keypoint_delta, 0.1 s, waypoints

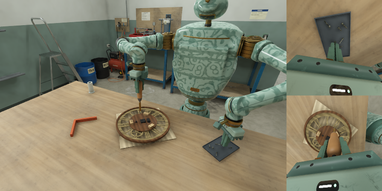R -25 379 756, 0 100 -1, 54 0 84, 35. L 378 546 509, -1 100 0, -14 0 99, 2. Base. Camera 578, -1 49 87, 100 1 0

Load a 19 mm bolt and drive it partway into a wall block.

R500499500506501508494501491 L500501501501500494500500503 B500500500
